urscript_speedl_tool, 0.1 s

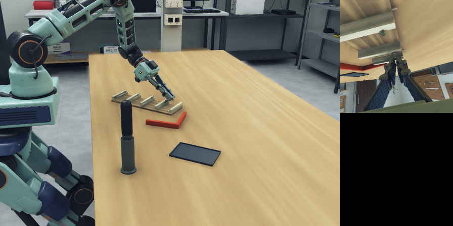R 7 518 1387, 67 62 -41, 49 6 87, 6. Base. Camera 1330, 1 40 92, 100 -2 0

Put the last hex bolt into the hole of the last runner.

speedl(in_tool([-0.012, 0.004, 0.020, 0.00, 0.00, 0.00]), a=5)
rq_move(255)
set_base([0.000, 0.000, 0.00])
